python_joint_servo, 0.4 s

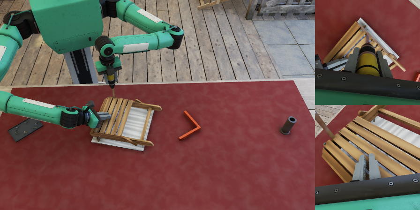R joints 79 33 -97 89 -46 46 -73, 583 13 95, -19 80 -57, 97 23 0, 7. L joints 83 31 -73 117 -90 105 -97, 474 84 212, 0 0 -100, 3 100 0, 34. Torso joints 568. Base. Camera 1401 -94 1136, -58 27 -77, 41 91 1
right.servo_j([1.378, 0.568, -1.686, 1.553, -0.794, 0.806, -1.279])
right.gripper.move(0.007)
left.servo_j([1.440, 0.539, -1.273, 2.041, -1.566, 1.829, -1.685])
left.gripper.move(0.034)
torso.move(0.568)
base.move(0.000, 0.000, 0.000)

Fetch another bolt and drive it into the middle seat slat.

right.servo_j([1.372, 0.565, -1.690, 1.548, -0.798, 0.805, -1.282])
right.gripper.move(0.009)
left.servo_j([1.444, 0.543, -1.289, 2.040, -1.567, 1.812, -1.691])
left.gripper.move(0.000)
torso.move(0.570)
